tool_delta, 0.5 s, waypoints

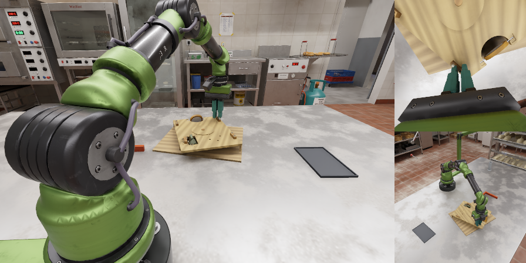R 80 257 706, 0 100 0, -93 0 37, 11. Camera 314, -1 43 90, 100 1 0

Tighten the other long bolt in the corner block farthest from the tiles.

R500500487500500486500
